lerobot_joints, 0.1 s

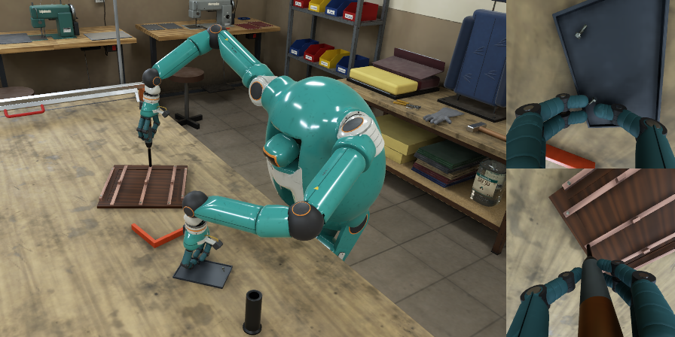R joints 29 118 -36 104 109 -57 -26, 380 -542 146, 10 -5 -99, 82 57 5, 19, tips 0 -18 143, 12 17 145, -12 19 145. L joints 78 42 -68 89 -100 77 88, 481 71 5, -8 -18 -98, 88 44 -16, 7, tips 0 13 129, 12 -11 130, -12 -11 131. Torso joints 442. Base. Camera 951 1044 890, -49 -73 -47, -84 54 5
{"right_j1.pos": 29.5, "right_j2.pos": 117.6, "right_j3.pos": -36.2, "right_j4.pos": 104.5, "right_j5.pos": 108.8, "right_j6.pos": -56.6, "right_j7.pos": -26.4, "right_grip.pos": 15, "right_thumb_x.pos": 0.0, "right_thumb_y.pos": -18.5, "right_thumb_z.pos": 143.2, "right_index_x.pos": 11.5, "right_index_y.pos": 16.9, "right_index_z.pos": 145.1, "right_middle_x.pos": -11.5, "right_middle_y.pos": 18.9, "right_middle_z.pos": 145.2, "left_j1.pos": 78.3, "left_j2.pos": 42.1, "left_j3.pos": -67.7, "left_j4.pos": 89.1, "left_j5.pos": -99.5, "left_j6.pos": 76.7, "left_j7.pos": 88.0, "left_grip.pos": 5, "left_thumb_x.pos": 0.0, "left_thumb_y.pos": 12.6, "left_thumb_z.pos": 129.3, "left_index_x.pos": 11.5, "left_index_y.pos": -11.1, "left_index_z.pos": 130.2, "left_middle_x.pos": -11.5, "left_middle_y.pos": -11.4, "left_middle_z.pos": 130.8, "t1.pos": 442.2, "forward.pos": 0.0, "left.pos": 0.0, "turn_left.pos": 0.0}

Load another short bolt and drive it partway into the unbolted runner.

{"right_j1.pos": 28.9, "right_j2.pos": 116.4, "right_j3.pos": -36.8, "right_j4.pos": 104.2, "right_j5.pos": 108.0, "right_j6.pos": -55.6, "right_j7.pos": -26.4, "right_grip.pos": 4, "right_thumb_x.pos": 0.0, "right_thumb_y.pos": 8.5, "right_thumb_z.pos": 129.3, "right_index_x.pos": 11.5, "right_index_y.pos": -5.4, "right_index_z.pos": 135.5, "right_middle_x.pos": -11.5, "right_middle_y.pos": -3.1, "right_middle_z.pos": 136.0, "left_j1.pos": 78.6, "left_j2.pos": 41.9, "left_j3.pos": -67.6, "left_j4.pos": 88.8, "left_j5.pos": -99.5, "left_j6.pos": 76.8, "left_j7.pos": 88.0, "left_grip.pos": 6, "left_thumb_x.pos": 0.0, "left_thumb_y.pos": 12.8, "left_thumb_z.pos": 129.4, "left_index_x.pos": 11.5, "left_index_y.pos": -11.7, "left_index_z.pos": 130.6, "left_middle_x.pos": -11.5, "left_middle_y.pos": -10.9, "left_middle_z.pos": 130.8, "t1.pos": 441.4, "forward.pos": 0.0, "left.pos": -0.2, "turn_left.pos": 0.0}
